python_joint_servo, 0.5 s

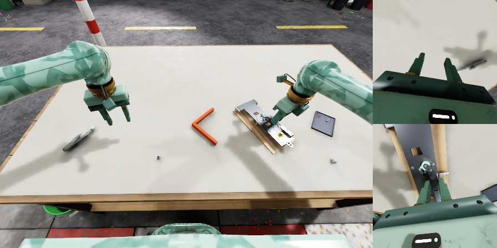R joints 66 57 -60 92 106 -107 34, 520 -362 60, 2 2 -100, 52 -86 -1, 21. L joints 89 47 -85 103 122 -113 -71, 485 229 116, -10 1 -100, -28 96 4, 50. Torso joints 260. Base. Camera 172 -1 525, 58 -1 -81, -1 -100 0
right.servo_j([1.144, 0.989, -1.049, 1.610, 1.848, -1.869, 0.588])
right.gripper.move(0.021)
left.servo_j([1.559, 0.819, -1.480, 1.800, 2.136, -1.965, -1.236])
left.gripper.move(0.050)
torso.move(0.260)
base.move(0.000, 0.000, 0.000)

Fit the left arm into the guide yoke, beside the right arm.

right.servo_j([1.188, 1.021, -1.050, 1.671, 1.917, -1.937, 0.597])
left.servo_j([1.587, 0.980, -1.620, 1.552, 2.372, -1.962, -0.739])
left.gripper.move(0.040)
